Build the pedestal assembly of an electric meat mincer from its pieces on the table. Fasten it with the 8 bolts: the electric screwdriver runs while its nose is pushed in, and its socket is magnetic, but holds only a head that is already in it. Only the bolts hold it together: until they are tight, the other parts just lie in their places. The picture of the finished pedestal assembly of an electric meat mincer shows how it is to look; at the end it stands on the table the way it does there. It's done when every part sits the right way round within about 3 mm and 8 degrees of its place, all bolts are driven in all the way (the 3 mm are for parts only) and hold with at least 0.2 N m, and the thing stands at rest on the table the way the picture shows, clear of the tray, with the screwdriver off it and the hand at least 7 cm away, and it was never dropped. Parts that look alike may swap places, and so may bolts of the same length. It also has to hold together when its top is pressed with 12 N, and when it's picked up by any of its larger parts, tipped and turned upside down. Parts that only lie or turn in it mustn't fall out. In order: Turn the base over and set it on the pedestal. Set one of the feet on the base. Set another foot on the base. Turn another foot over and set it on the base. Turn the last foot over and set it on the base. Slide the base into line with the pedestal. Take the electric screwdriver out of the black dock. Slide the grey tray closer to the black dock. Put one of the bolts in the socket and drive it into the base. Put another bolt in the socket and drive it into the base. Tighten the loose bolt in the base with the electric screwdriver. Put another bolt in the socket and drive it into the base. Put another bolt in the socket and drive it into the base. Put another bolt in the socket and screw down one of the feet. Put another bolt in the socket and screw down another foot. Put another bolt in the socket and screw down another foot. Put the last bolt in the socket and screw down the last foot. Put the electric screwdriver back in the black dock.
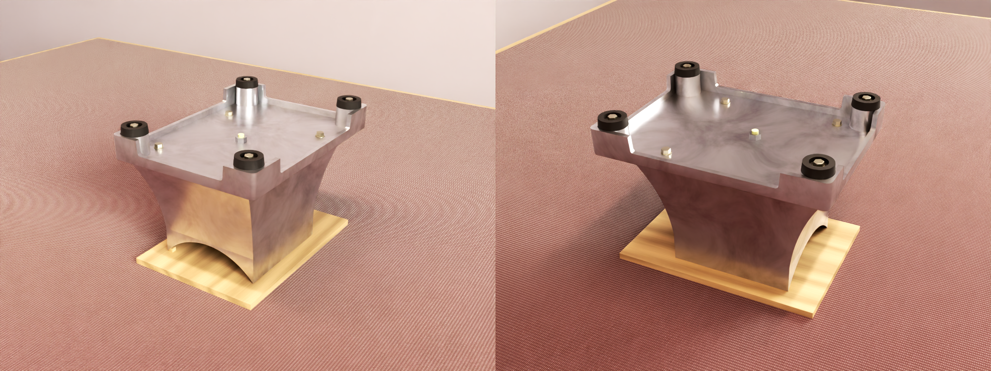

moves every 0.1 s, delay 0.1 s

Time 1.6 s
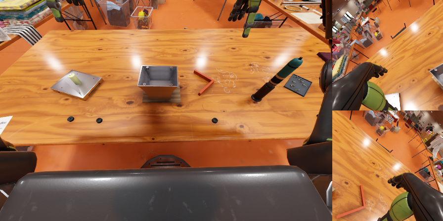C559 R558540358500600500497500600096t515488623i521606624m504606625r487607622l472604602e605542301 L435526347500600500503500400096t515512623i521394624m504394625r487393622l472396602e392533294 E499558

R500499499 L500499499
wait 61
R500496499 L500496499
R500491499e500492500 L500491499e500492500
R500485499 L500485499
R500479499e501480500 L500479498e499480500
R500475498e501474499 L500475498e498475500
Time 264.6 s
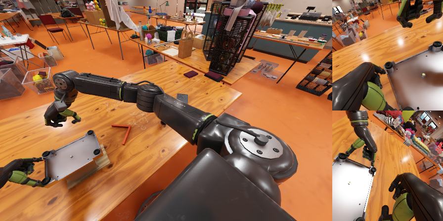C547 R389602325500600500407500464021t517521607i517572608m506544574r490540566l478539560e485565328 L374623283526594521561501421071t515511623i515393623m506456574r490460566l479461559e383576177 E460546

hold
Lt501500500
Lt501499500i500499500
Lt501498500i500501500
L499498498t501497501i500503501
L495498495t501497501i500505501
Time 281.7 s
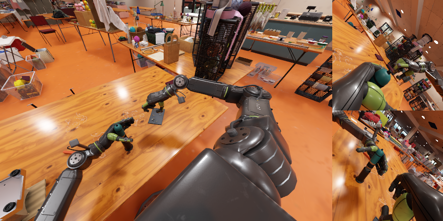C547 R480611353474597495405474482021t517521607i517572608m506544574r490540566l478539560e583571333 L458610325598500519519500402096t515512623i521394624m504394625r488393621l472396602e411617216 E460546

L500498499
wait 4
Lm500502500
Li498501500m500519498r500513502l501503502
Li496501500m500547483r500542494l502522506
Li495500500m502555459r502562467l506555495
Lm502537455r502548450l507560466
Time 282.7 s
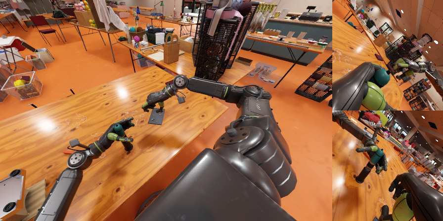C547 R480611353474597495405474482021t517521607i517572608m506544574r490540566l478539560e583571333 L458609325598500519519501402084t515512623i518394624m504432615r487426619l473413608e411617216 E460546

Lm502513470r502520458l505536455
Lm500503488l501509466
Lm500500495r500499491l499497479
Lm500500496r500498492l500496482
Lr500497491l500494481
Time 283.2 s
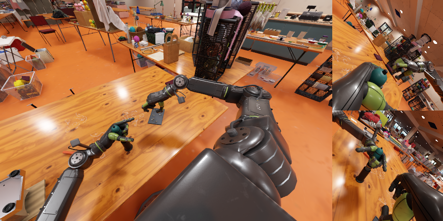C547 R480611353474597495405474482021t517521607i517572608m506544574r490540566l478539560e582571332 L458609325598499518518501402071t515512623i515395624m506457576r490464573l478464572e412617216 E460546

Lm500499496
Lt500494502i499505502m500499498r500495493l501496486
Lm500499499r500495494l501496488
Li500503501
Lt500493502i500502501
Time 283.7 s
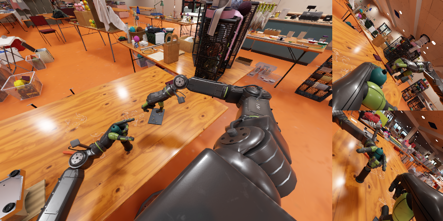C547 R479611353474597495405474482021t517521607i517572608m506544574r490540566l478539560e582571332 L458609325598498518518502402064t515508624i515400625m506457575r490464572l478464571e412618217 E460546

Lt500485502i500510502m500500497r500497492l501497488
Lt501474502i501522503
Lt502467500i502530502
Lt501475499i501523500m500500497
Lt501481496i501517498
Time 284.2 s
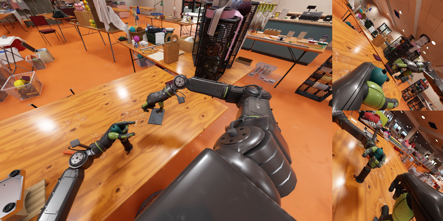C547 R479611353474597495405474482021t517521607i517572608m506544574r490540566l478539560e582571332 L458609325598498518518502402029t516484627i516422629m506457575r490465572l478464571e413618217 E460546

Lt499517497i499483497m500499500r500496496l501497489
Lt499530497i499475498r500495495l501496489
Lt499532497i499476498r500495494l501496487
L495501498t499521497m500499498r500495493l501495486
Lt500503500r500495492l501495484
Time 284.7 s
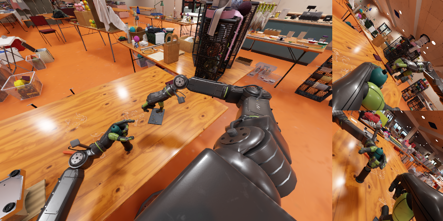C547 R480611353474597495405474482021t517521607i517572608m506544574r490540566l478539560e582571332 L458609325598498518518502402057t515505623i515410626m506457576r491464573l478464572e413618217 E460546

Lt500490502i500505500m500500499r499495493l501496486
Lt500483502r499496493l501497488
Lt500491501i500505500r500496494
Lt501494500
Lt500497500i500504500l501497488
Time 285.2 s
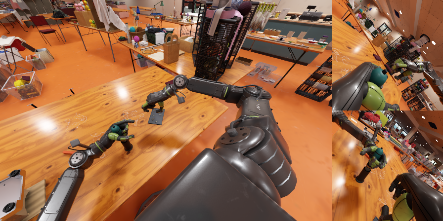C547 R479611353474597495405474482021t517521607i517572608m506544574r490540566l478539560e582571332 L458609325598498518518502402044t515495624i515414625m506457576r490464572l478464572e412618217 E460546

Lt500490500i500511500m500500497r500497493
Lt501481499i501520498r500497492
Lt502472496i503527495
Lt502476495i503522494m500500497
Lt499510501i498486502m500499499r500497495l501498489
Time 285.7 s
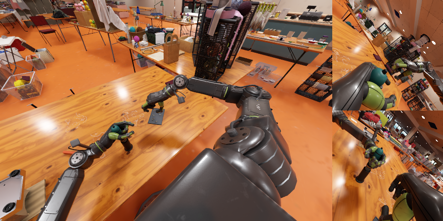C547 R479611353474597495405474482021t517521607i517572608m506544574r490540566l478539560e582571332 L458609325598498518518502402007t516471622i518440622m506457575r491464572l478464572e412618217 E460546

Lt498521503r499496495l501497489
Lt498522503r499495494l501497487
L495501497498499502500t499513501r500495493l501496486
Lt500506500i500499500r500495492l501495485
Lt501502500r500494492l501494484
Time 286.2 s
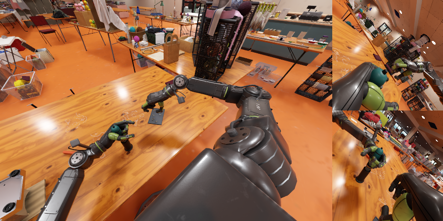C547 R479611353474597495405474482021t517521607i517572608m506544574r490540566l478539560e582571332 L458609325598498518518502402038t514492625i515422625m506457575r490464572l478464571e412618217 E460546

Lt501498500r499494491l501494483
Lt501497500m501499498r499493491
Lt501495499r499493490l501495482
Lt500495499r500492489
Lt500495500m500499498l501495482
hold
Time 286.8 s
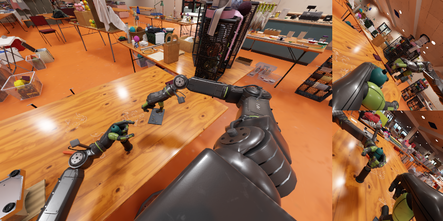C547 R479611353474597495405474482021t517521607i517572608m506544574r490540566l478539560e582571332 L458609325598498517517502402034t515488624i515422625m507456575r490464572l478465570e412618217 E460546

Lt500497500
Lt500501500i500505500m500500499r499495493l501495487
Lr499496494l501496489
Li500505500
Lt500496500r500496494
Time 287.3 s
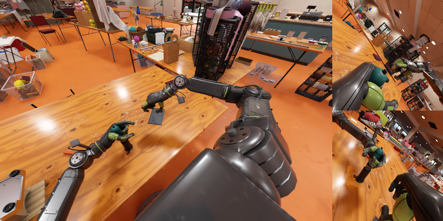C547 R479611353474597495405474482021t517521607i517572608m506544574r490540566l478539560e582571332 L458609325598498517518502402030t515486624i515426625m507456575r490464572l478464571e413618217 E460546

Lt500485498i501511498m500500497r500497493l501497488
Lt502474495i503521494
Lt503470492i504526491
Lt502483495i502513495m500501497r500497492
Lt498515505i497481506m499500500r500497495l501497489
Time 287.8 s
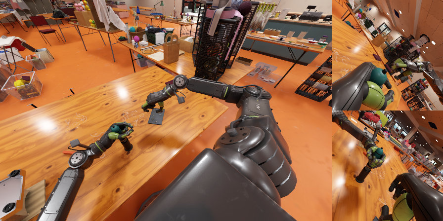C547 R479611353474597495405474482021t517521607i517572608m506544574r490540566l478539560e582571332 L458609325598498517517502402000t517462619i519450619m507457575r490464572l478464571e413618217 E460546

Lt498521506r500496495l501496489
Lt498520504r500496494l501496487
Lt500510501r500495493l501496487
Lm500500498r500495492l501496485
Lt500501500l501495484
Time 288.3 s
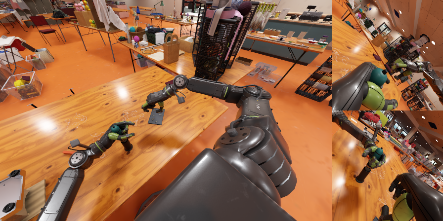C547 R479611353474597495405474482021t517521607i517572608m506544574r490540566l478539560e582571332 L458609325598498517517502402028t514486625i515429626m506457575r491463572l478464571e413618217 E460546

Lt500497500r499494491l501494483
Lt500495500r499494490
Lt500494500r499493490l501495483
Lt501494499m501499498r499493489
Lt501495499l501495482
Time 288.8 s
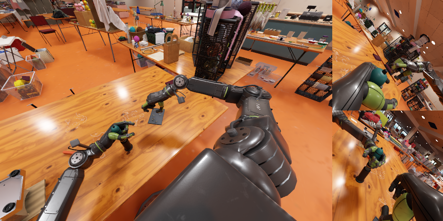C547 R479611353474597495405474482021t517521607i517572608m506544574r490540566l478539560e582571332 L458609325598498517517502402024t514482625i515429626m506457575r490463572l478464571e413618217 E460546

Lt501495499
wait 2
Lt500498500l502495482
Lm499500498
Lr500492489
Ll502495482
Ll502495481
hold
Lt499499500
Lm500499498l502495481
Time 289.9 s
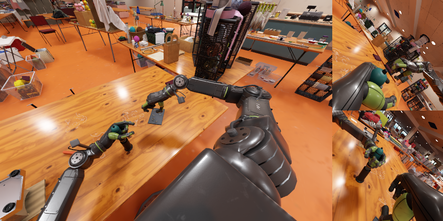C547 R479611353474597495405474482021t517521607i517572608m506544574r490540566l478539560e582571332 L458609325598498518518502402019t515477624i515429626m506457574r491464571l479466569e413618217 E460546

Lt499500500
Ll503495480
hold
hold
Lr499492490
hold
Ll502494480
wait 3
Lt501500500
hold
Lm501499498l501495480
hold
R499499500 L495500498
R499501506501501499500 L495495498t499500500m500499498l500494480
R500505513502502498500 L495489498
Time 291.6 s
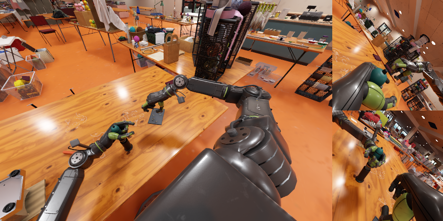C547 R479611353475597495405474482021t517521607i517572608m506544574r490540566l478539560e582571332 L458608325598498518518502402020t516478624i515429626m507456574r491464571l478467569e413618217 E460546

R501510520502504497500 L496483498l500493480
R502514527502506496500 L496479497m499499498
R503516535503507495500 L497473498
R504516539504507494500 L497468499t500499500
R504517540504508494500 L497462499e473476507
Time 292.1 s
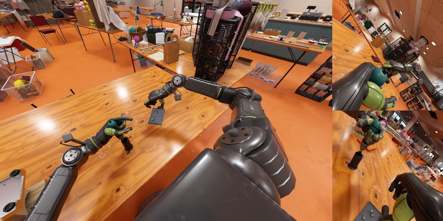C547 R481619369481598501402482491021t517521607i517572608m506544574r490540566l478539560e578575334 L458598325598498518518501402020t515478624i515429626m506456574r490464571l478467568e408615217 E460546

R503517539504508494500 L498458498l501493481
R503517538504508494500 L498461497
R504517538504508494500 L499467497
R504518538504508494500 L500477498m500499498
R504517536504507495500 L500486499t500499500
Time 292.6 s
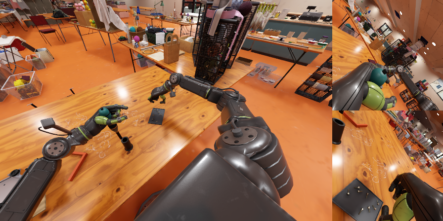C547 R483629391493599508400493505021t517521607i517572608m506544574r490540566l478539560e568580338 L458579325598499519519500402020t515478624i515429626m506456574r490464571l478467568e398604220 E460546

R504514530504506495500 L500493499t499498500
R503510523503505496500
R502506515503504497500 Lr500491491
R502503508
hold
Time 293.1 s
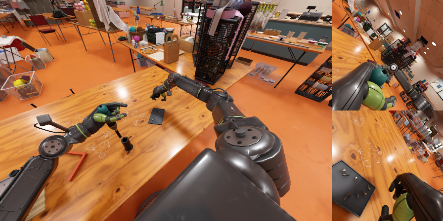C547 R485636405502599513401500514021t517521607i517572608m506544574r490540566l478539560e557582341 L458577325598499519519500402019t514477624i515429626m506456574r491464571l478467568e396602221 E460546

Ll501492481
Lt501500500l501493481
Lm501499498
hold
Ll501494482
Ll500493481
Lr499492491
hold
Lm499499498
Lt499499500l501492482
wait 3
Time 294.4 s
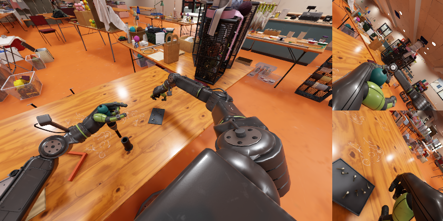C547 R486636406502599514401500514021t517521607i517572608m506544574r490540566l478539560e557582341 L458577325598499519519500402020t515478624i515429626m506457574r491464571l478467568e396602221 E460546

Lm500500498l501494482
Ll500492482
Ll501492482
Ll501494483
Ll500493482
Lr499491491l501494483
Ll500492482
hold
Lt501500500m500499499l501492482
hold
hold
hold
Lt500499500l501494483
Ll501492482
Ll501494483
Ll500492482
Lt499499500l501494483
Ll500492482
Lm500499498l501492482
Ll500493483
hold
Lm500500498l501494483
hold
Lt500498500
hold
hold
Lt500499500r500492490
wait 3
R500502499
R500509498
R500519496500501500500
